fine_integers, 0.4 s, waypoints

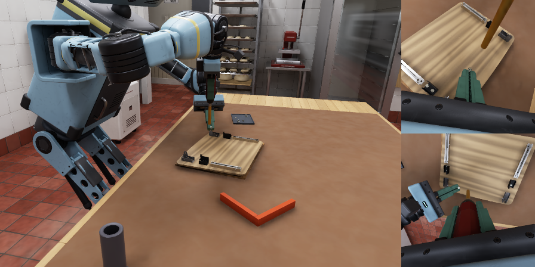R 487 -133 214, -4 21 -98, 24 -95 -21, 30. L 478 -57 73, 23 -63 -74, -94 -33 -1, 2. Base. Camera 662 -1072 426, -20 92 -35, 98 22 2
48684,-13287,21381,-29045,-3612,239,3047,47794,-5650,7258,21210,-15025,8269,155,0,0,0

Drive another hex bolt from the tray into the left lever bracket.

48429,-4228,23342,-26768,-6254,350,25,46463,2879,9117,20990,-14953,8405,0,-2,-10,0
